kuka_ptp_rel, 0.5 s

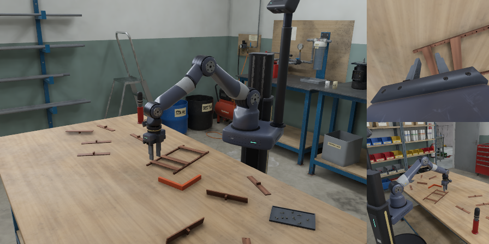R joints 26 62 55 0 63 71, 594 -260 46, 0 0 -100, -99 12 0, 39. Torso joints 455. Base. Camera 1774 553 660, -83 -47 -30, -49 87 0

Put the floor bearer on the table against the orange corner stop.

PTP_REL {A1 -0.44, A2 -3.37, A3 4.16, A4 0.00, A5 -0.79, A6 0.44}
